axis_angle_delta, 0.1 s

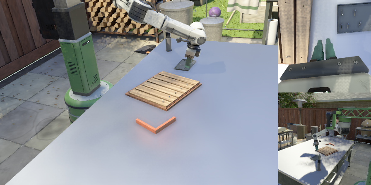R 748 -53 832, -27 9 -96, -6 99 11, 12. Base. Camera 1255 -1514 1559, -44 75 -50, 89 45 -10

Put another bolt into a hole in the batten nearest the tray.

position: -0.9 5.4 0.1; rotation: 0.04 1.00 -0.04 13.0; gripper: 1.1
base: 0.0 0.0 0.0
